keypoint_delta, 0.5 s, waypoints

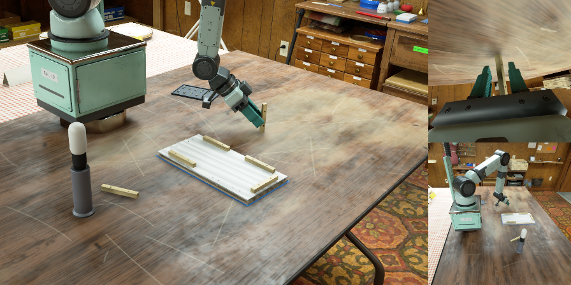R 157 612 1347, 71 71 -2, 4 -1 100, 36. Camera 655, 2 46 89, 100 -5 0

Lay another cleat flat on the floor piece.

R521500557435499415497500393
